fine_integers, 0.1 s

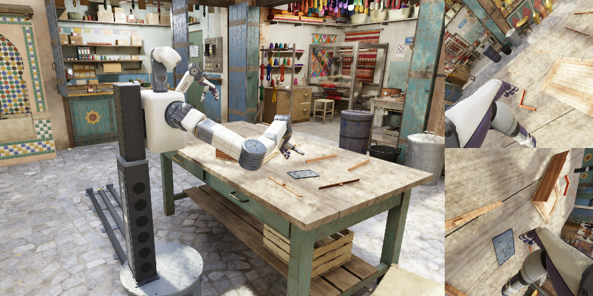R 611 -349 137, 63 -34 -70, 4 91 -41, 96, tips 15 -12 123, 21 106 124, 4 106 125, -13 107 122, -28 104 102. L 521 346 352, 0 0 -100, -100 0 0, 96, tips 15 12 123, 21 -106 124, 4 -106 125, -13 -107 122, -28 -104 102. Base. Camera -483 -1405 609, 51 81 -28, 85 -53 -1
61127,-34881,13712,-1351,24007,-5327,9600,1504,-1200,12308,2108,10568,12423,398,10623,12529,-1251,10674,12161,-2813,10441,10220,52097,34603,35204,-22239,22164,-5,9600,1501,1197,12309,2112,-10565,12424,395,-10619,12530,-1257,-10691,12154,-2816,-10441,10220,0,0,0

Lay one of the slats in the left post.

57749,-36287,12336,-324,26794,-4001,9600,1493,-1193,12310,2112,10562,12425,393,10616,12531,-1256,10666,12164,-2816,10434,10224,52084,34601,35189,-22240,22165,3,9600,1501,1197,12309,2112,-10565,12424,395,-10619,12530,-1257,-10691,12154,-2816,-10441,10220,0,0,0
